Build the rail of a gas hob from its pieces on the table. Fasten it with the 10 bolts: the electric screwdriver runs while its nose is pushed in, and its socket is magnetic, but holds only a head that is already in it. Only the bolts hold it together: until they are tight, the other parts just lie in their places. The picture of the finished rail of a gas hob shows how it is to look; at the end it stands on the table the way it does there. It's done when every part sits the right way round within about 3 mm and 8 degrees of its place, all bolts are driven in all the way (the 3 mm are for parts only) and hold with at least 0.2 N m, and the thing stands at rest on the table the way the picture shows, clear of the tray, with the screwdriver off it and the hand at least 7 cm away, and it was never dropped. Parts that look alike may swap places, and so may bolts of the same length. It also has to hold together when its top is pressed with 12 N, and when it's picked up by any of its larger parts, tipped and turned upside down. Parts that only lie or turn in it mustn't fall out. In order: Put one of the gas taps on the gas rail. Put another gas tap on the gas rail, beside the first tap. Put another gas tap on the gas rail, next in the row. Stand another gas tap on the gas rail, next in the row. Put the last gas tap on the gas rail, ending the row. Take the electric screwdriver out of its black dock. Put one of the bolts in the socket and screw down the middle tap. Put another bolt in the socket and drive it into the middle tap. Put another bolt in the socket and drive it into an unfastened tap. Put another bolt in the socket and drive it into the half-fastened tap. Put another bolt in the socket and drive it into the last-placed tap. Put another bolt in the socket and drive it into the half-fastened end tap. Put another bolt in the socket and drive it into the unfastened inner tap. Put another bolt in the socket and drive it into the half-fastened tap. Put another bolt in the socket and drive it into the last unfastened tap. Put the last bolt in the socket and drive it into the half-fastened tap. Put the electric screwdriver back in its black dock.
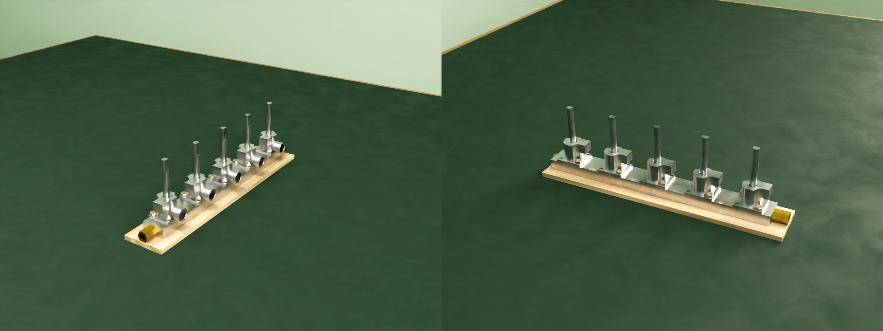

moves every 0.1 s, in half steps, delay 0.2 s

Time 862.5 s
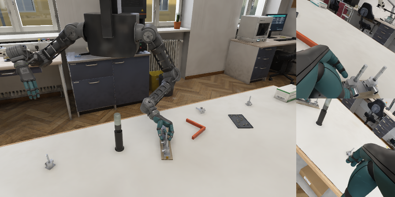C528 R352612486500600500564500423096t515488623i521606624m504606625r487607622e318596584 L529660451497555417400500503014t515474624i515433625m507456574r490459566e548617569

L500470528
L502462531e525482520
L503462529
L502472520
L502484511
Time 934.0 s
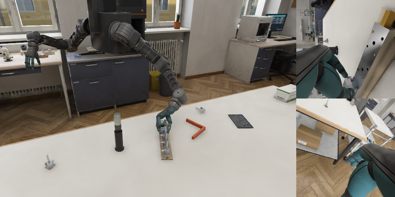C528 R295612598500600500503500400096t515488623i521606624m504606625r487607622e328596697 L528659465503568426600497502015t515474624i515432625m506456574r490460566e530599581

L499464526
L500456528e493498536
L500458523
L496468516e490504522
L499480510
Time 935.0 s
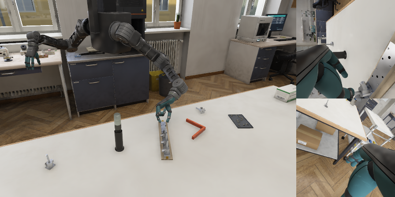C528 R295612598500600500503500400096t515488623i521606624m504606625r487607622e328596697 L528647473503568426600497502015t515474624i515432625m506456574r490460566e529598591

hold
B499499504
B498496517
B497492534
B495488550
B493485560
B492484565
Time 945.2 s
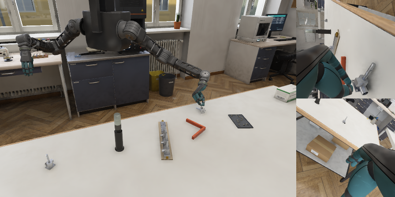C528 R304612568500600500535500406096t515488623i521606624m504606625r487607622e304596672 L597654536529566431592500539000t516464623i519454623m506456572r490460564e536597622

Lt501489496m500500497r500500497
Lt501488496i499511495m500500497r500500497
Lt501487496i499512495m500500497r500499497
Lm500500497r500499497
Lm500500497
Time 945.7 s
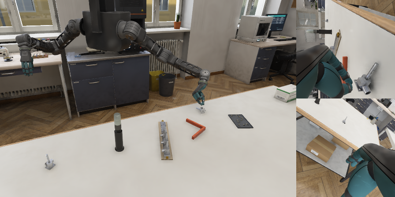C528 R304612568500600500535500406096t515488623i521606624m504606625r487607622e304596672 L597655536529566431592500539000t515464623i519454624m506456567r490460559e537597622

Lt502484495m500500497r500499498
Lm500499498
L500502500m500499498r500499499
Lt503483495m500499499r500499499
L500492500
L501480502t503483494
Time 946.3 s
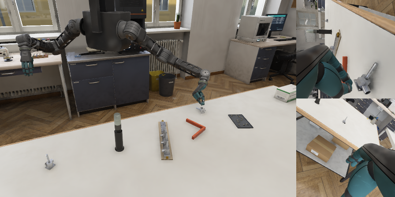C528 R304612568500600500535500406096t515488623i521606624m504606625r487607622e304596672 L597655536529566431592500539000t514463624i520455624m506455563r490458556e536597622

L501484502
Lt503483494
hold
hold
hold
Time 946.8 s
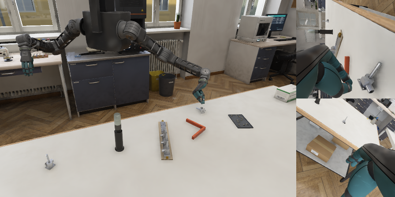C528 R304612568500600500535500406096t515488623i521606624m504606625r487607622e304596672 L597652536529566431592500539000t514463624i520455624m506455562r490457556e537596623

L500498500
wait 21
Li500512494
L499500505t503487496i500508496m500500502r500500501
L495498515t502499499i499496500m500501506r500501505
L490496527t501511500i497481502m500502510r500501507
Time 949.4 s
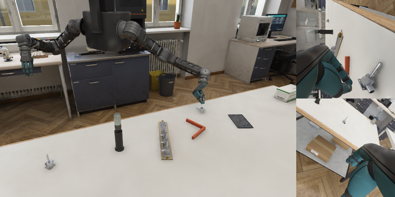C528 R304612568500600500535500406096t515488623i521606624m504606625r487607622e304596672 L597652536529566431592500539000t514462624i519454624m506455563r490457556e536596624

L486494536t501514501i497478502m500501509r500500507
L487494533t500512501i496483501r500501505
L490496522r500502504
L493498511m500500501
hold
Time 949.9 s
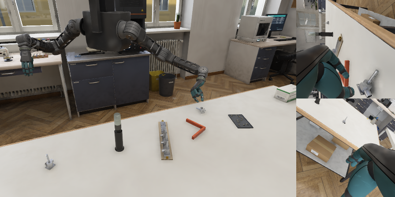C528 R304612568500600500535500406096t515488623i521606624m504606625r487607622e304596672 L594651543529566431592500539015t515475624i516432626m506456574r490459564e533596631

hold
hold
hold
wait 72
L501504502
L502518503
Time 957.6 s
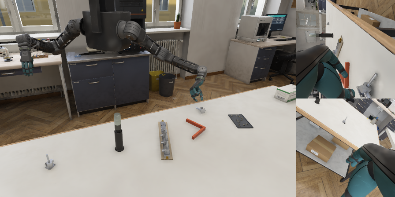C528 R304612568500600500535500406096t515488623i521606624m504606625r487607622e304596672 L594651544529566431592500539017t515476624i515431626m506456574r490460566e532596631

L501524502
L500516500
hold
L503500501502500499500
hold
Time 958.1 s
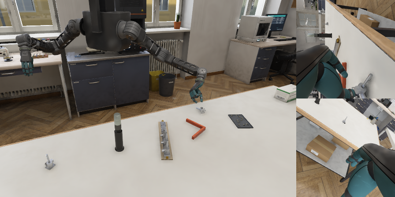C528 R304612568500600500535500406096t515488623i521606624m504606625r487607622e304596672 L594654544529566431592500539017t515476624i515431626m506456574r490460566e532597630

L500500500
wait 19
L501502497
L502508492
L507514484
L511518475
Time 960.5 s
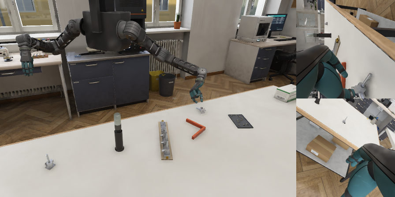C528 R304612568500600500535500406096t515488623i521606624m504606625r487607622e304596672 L595655544529567431592500539017t515476624i515431626m506456574r490460566e533597629

L512520472
L510520478
L507518484
L505516485
L505512488
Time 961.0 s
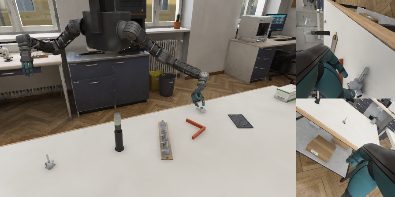C528 R304612568500600500535500406096t515488623i521606624m504606625r487607622e304596672 L597660538529566431592500538017t515476624i515431626m506456574r490460566e535599621

L504508491
hold
L502502499
L500500500498500501500t500494500i500506500
L500500500
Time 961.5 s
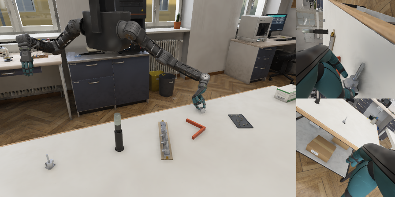C528 R304612568500600500535500406096t515488623i521606624m504606625r487607622e304596672 L598662536529566431592500539017t515476624i515431626m506456574r490460566e536599618

Lt500494500i501507500
Lt500495500i501507500
Lt500496500i501507500
Lt500495500i501507500
Lt500499500i500504499
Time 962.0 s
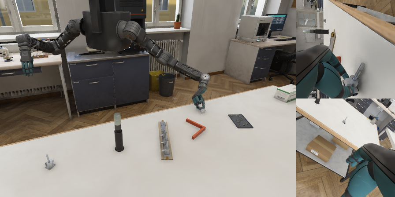C528 R304612568500600500535500406096t515488623i521606624m504606625r487607622e304596672 L598662536529566431592500538005t515468625i516441626m506457574r490460566e536599618

Lt500492497i501509496m500500499r500499499
Lt501486495i502515494m500500497r500500497
Lt502481493i503517493
L500498500t502482494m500500497r500500497
L500494500i503517493m500500497r500500497
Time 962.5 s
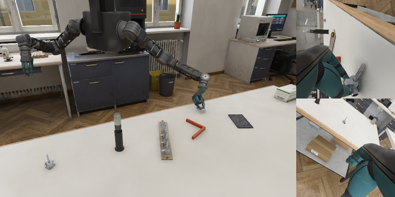C528 R304612568500600500535500406096t515488623i521606624m504606625r487607622e304596672 L598662536529566431592500539002t515467624i516443626m506456572r490460564e536599618

L500488500m500500497r500500497
L501472502m500500497r500500497
L501458502m500500497r500499497
L500458500m500500497r500499497
L500468500m500500497
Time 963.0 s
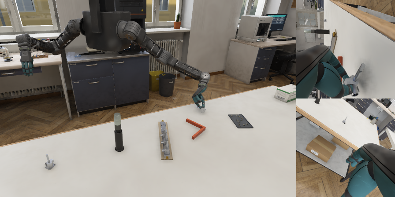C528 R304612568500600500535500406096t515488623i521606624m504606625r487607622e304596672 L598658536529566431592500539002t515467624i516443625m506456568r490460560e536598621

L497482499m500500497r500499498
hold
L500500500m500499498r500499499
Lr500499499
hold
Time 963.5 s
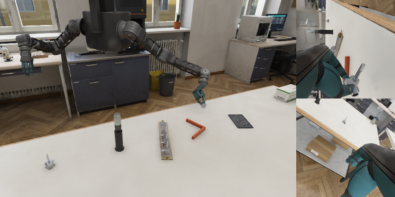C528 R304612568500600500535500406096t515488623i521606624m504606625r487607622e304596672 L598652536529566431592500539003t515467624i516443625m507456564r490458556e536597623

Lr500499500
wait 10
Lt503482494
hold
hold
hold
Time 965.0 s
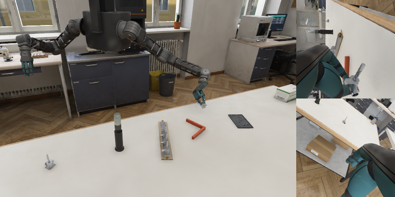C528 R304612568500600500535500406096t515488623i521606624m504606625r487607622e304596672 L598652536529566431592500539003t515467624i516443625m507455563r490457556e536597623

hold
hold
hold
Lt502482494
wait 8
Li503517494
hold
hold
Li503517493
hold
hold
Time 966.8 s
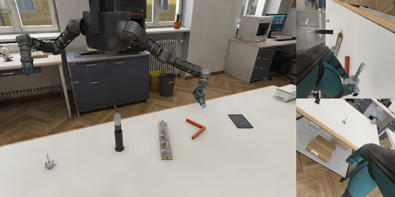C528 R304612568500600500535500406096t515488623i521606624m504606625r487607622e304596672 L598652536529566431592500539003t515466624i516443626m507455563r490457556e536597623

hold
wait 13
L497496499503498501500
L491492501509496504500
L480484502519492512500
L469476502528486521500e506478522
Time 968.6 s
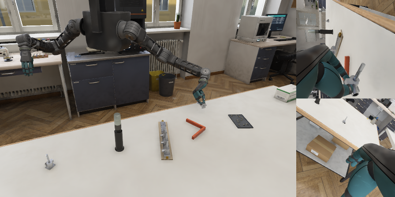C528 R304612568500600500535500406096t515488623i521606624m504606625r487607622e304596672 L597652536529567432592500539003t515467624i516443626m507455563r490457556e536596624

L462472501536482526500e500488516
L459472501541480527500e499498505
L459478501542476524500e497504499
L459484501543472522500e501500497
L460488502542470520500e501502495
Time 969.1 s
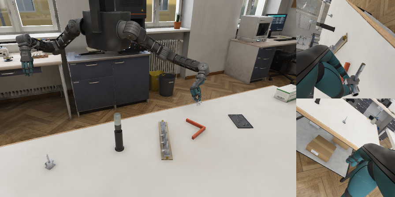C528 R304612568500600500535500406096t515488623i521606624m504606625r487607622e304596672 L587646538521591464583503556003t515467624i516443626m507455563r490457556e536594627

L466490501541468518500e503502489
L469490499540464514500e500510484
L468492497539462512500
L466494497537460509500
L469496499536458502500
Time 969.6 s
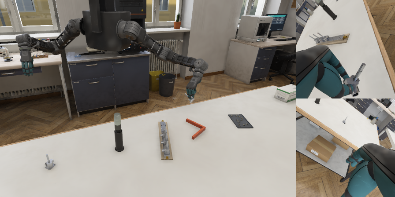C528 R304612568500600500535500406096t515488623i521606624m504606625r487607622e304596672 L577644540511599506562488578003t515467624i516443626m507455563r490457556e537595625

L469498495532456500500
L467500491529454497500
L469500486525452495500
L471500482521450492500
L474500478517450490500
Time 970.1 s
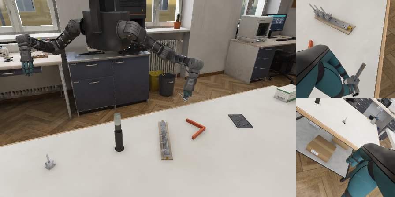C528 R304612568500600500535500406096t515488623i521606624m504606625r487607622e304595672 L568643539503593537526463589003t515467624i516443626m507455563r490457556e539592623

L477500476514448488500
L477502472508448486500
L477504467504448484500
L476506463499448482500
L476506458493448483500
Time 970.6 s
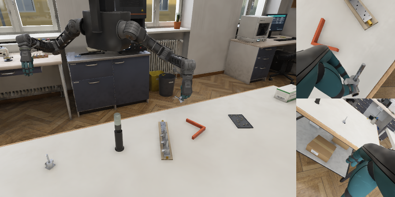C528 R304612568500600500535500406096t515488623i521606624m504606625r487607622e304595672 L561643533493588546478454586003t515467624i516443626m507455563r490457556e539595619

L475506457488450484500
L476508454484450484500t503482494
L476508451479452484500
L476506451475454484500
L476504451471456486500
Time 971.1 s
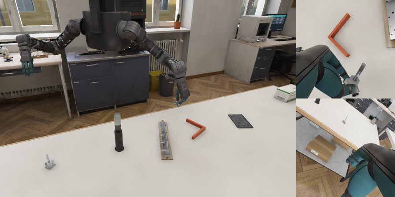C528 R304612568500600500535500406096t515488623i521606624m504606625r487607622e304595672 L555646520488595530434470569003t516467624i516443626m507455563r490457556e535602613

L473504446468458488500t502482494
L471506443464460490500
L470504444461462492500
L467502447459464496500
L466502453455466498500
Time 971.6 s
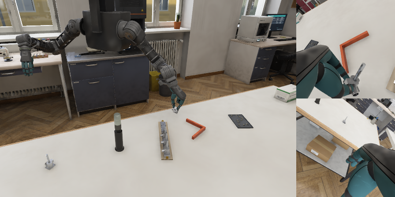C528 R304612568500600500535500406096t515488623i521606624m504606625r487607622e304595672 L548647504493600496410495543003t516467624i516443626m507455563r490457556e523613608

L465504456454470501500
L466504457453472502500e441528502
L465506456452474505500e462516506
L462512455449476508500e478508506
L461520460450478510500e488504507
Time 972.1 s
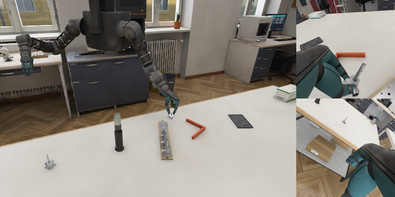C528 R304612568500600500535500406096t515488623i521606624m504606625r487607622e304595672 L538647490498589454401506516003t516467624i516443626m507455563r490457556e508621607

L459530466453482511500e490504506
L466530473460486511500e489504504
L477520481471492510500e490504499
L489510488484496505500
L497504495494498501500
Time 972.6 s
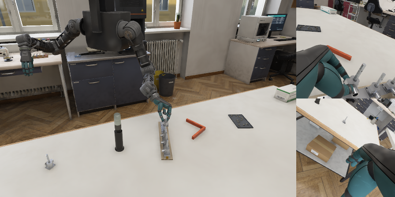C528 R304612568500600500535500406096t515488623i521606624m504606625r487607622e304596672 L529653480500565424400499500003t516467624i516443626m507455563r490457556e505622608

hold
L501500502
hold
hold
hold
hold
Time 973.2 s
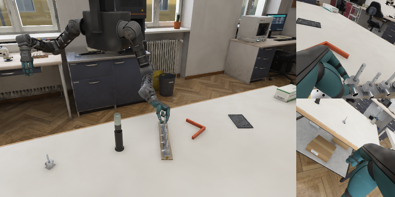C528 R304612568500600500535500406096t515488623i521606624m504606625r487607622e304596672 L529653480500563422400499499003t516467624i516443626m507455563r490457556e504623608

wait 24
L500502500e508496498
L500506500498500501500e513494499
L502514499497500499500e513494499
L502520499495500499500e512496500
L500524500494500497500e507498500
L498520501
L498514501
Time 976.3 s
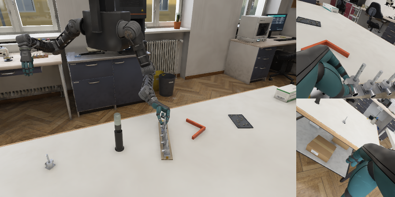C528 R304612568500600500535500406096t515488623i521606624m504606625r487607622e304596672 L529657480501560420400499499003t516467624i516443626m507455563r490457556e507622608

L500508500
L500506500
L500504500
L500504500i502516494
hold
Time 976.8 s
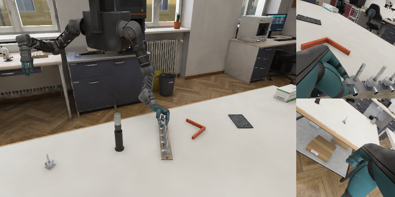C528 R304612568500600500535500406096t515488623i521606624m504606625r487607622e304596672 L529660480501560420400500499003t516467624i516443626m507455563r490457556e506622608

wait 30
Lt501482494
hold
Lt501491497i502508497
Lt501500500i500501500
Lt500502500i500498500
Lt500504500i499496500
Lt500508500i499490500m500500502r500501502
Lt499508500i499490500m500499504r500502506
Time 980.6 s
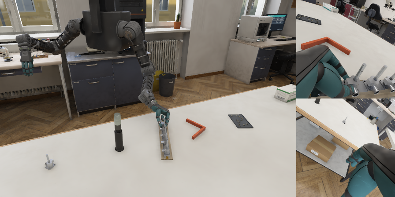C528 R304612568500600500535500406096t515488623i521606624m504606625r487607622e304596672 L529660480501560420400500499007t516470624i516441626m507455563r490457556e506622608

Lt499503500i499494500m500501504r500503507
Lt500499500m500502507r500502506
Lt500498500m500501506r500501504
Lm500499504r500500503
Lm500500502
